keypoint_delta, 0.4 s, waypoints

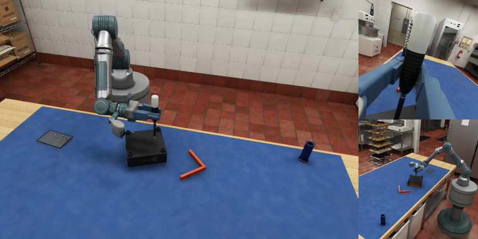R -73 658 917, 98 2 -21, -21 -1 -98, 26. Base. Camera 884, 2 59 81, 100 -3 0

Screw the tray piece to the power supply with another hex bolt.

R501506498494500474505500525 B500500500
